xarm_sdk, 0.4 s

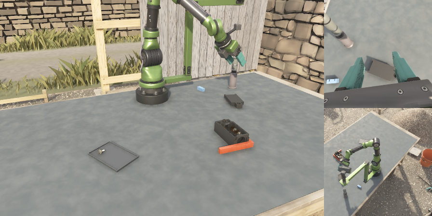R 205 345 204, -8 67 -74, 97 21 8, 60. Camera 1104 -386 493, -84 33 -43, 37 93 -1
arm.set_servo_cartesian([205.1, 345.4, 204.5, 173.5, -42.2, 106.3])
arm.set_gripper_position(540)

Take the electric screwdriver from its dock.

arm.set_servo_cartesian([129.9, 400.4, 226.2, 176.3, -33.7, 110.7])
